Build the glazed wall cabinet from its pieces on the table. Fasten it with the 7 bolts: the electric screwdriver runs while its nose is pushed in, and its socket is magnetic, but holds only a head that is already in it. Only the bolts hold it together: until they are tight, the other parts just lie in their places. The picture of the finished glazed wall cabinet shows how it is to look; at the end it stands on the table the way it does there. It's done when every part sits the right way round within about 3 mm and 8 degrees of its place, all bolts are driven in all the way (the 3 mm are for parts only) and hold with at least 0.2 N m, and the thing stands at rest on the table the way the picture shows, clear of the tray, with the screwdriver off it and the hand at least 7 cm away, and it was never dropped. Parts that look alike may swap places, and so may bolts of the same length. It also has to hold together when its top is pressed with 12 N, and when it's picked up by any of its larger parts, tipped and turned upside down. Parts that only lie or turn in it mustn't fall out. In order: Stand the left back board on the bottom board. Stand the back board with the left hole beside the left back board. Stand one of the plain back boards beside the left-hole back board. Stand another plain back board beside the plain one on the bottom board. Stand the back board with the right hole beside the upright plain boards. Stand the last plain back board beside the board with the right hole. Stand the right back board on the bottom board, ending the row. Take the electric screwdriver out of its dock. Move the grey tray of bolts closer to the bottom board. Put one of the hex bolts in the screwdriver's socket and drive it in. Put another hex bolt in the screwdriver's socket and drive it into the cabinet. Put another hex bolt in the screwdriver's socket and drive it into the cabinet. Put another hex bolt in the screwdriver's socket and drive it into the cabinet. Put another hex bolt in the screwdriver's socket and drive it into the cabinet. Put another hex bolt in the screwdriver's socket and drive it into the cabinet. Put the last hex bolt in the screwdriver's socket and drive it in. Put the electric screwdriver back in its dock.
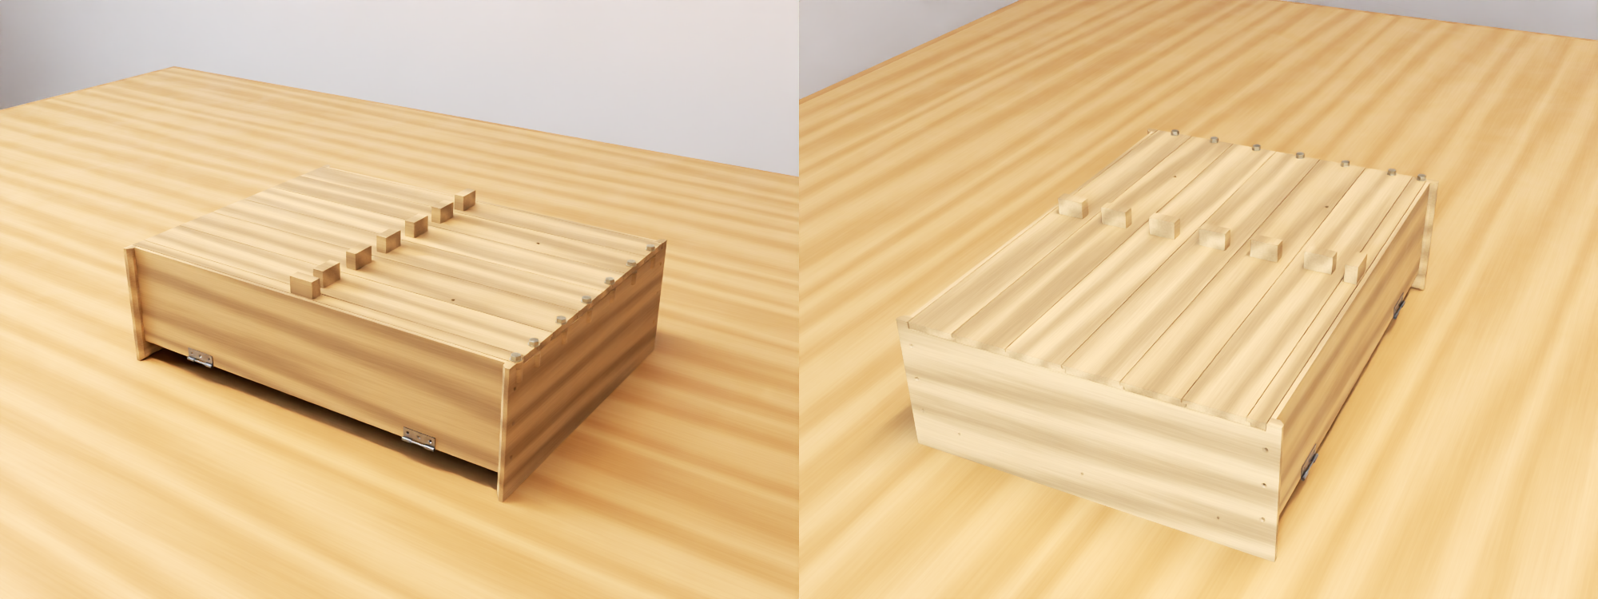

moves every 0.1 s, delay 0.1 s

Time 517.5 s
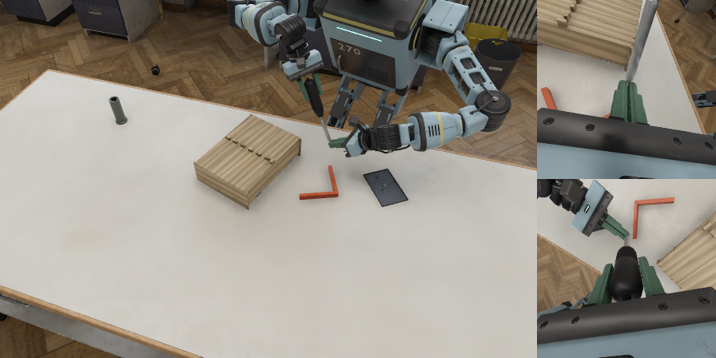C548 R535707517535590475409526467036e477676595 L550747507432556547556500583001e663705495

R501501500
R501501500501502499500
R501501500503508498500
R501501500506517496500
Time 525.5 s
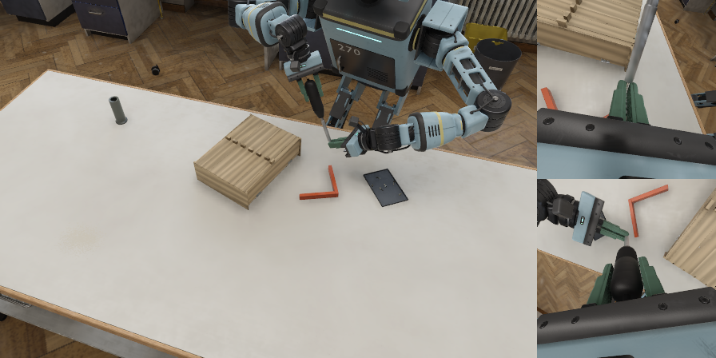C548 R535707517535590475406533490036e477675595 L550748507432556547556500583010e663704495

R500499500
hold
R499496501e500495502 L503497498
R496491503 L507493496
R489487509502503501500 L504490497499500499500
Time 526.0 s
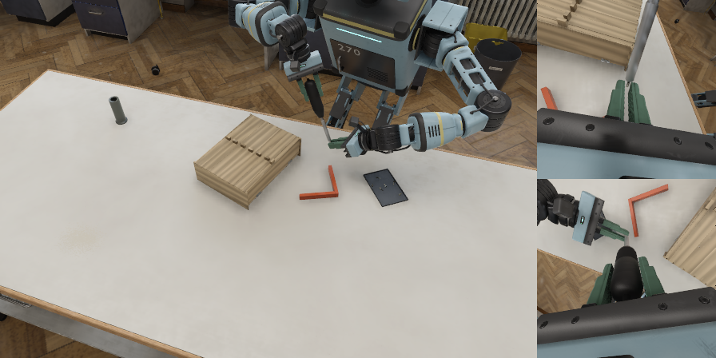C548 R535707517535590475406533490036e477674595 L551747506432556547556500583007e663705495

R480487516505507502500 L495488501
R471492522508511503500 L480493509499501498500
R464497526509514504500e488490522 L466499516498501497503e466491494
R462500528510516505500 L459502520498501497503
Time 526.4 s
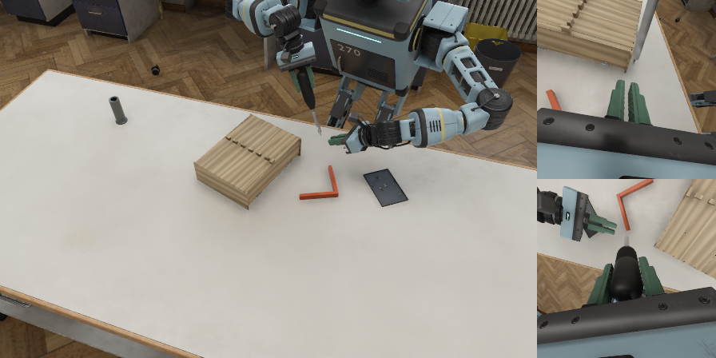C548 R527702523530593479405531501036e474671600 L548743507433558546557500582007e661702494

R463501529510517506500 L459504521498500497497
R465503529510517507500 L460506521498500497500
R464501529509517507500e491492524 L459504521498501498500e454493502
R463499529508517507500 L459504522498501498500
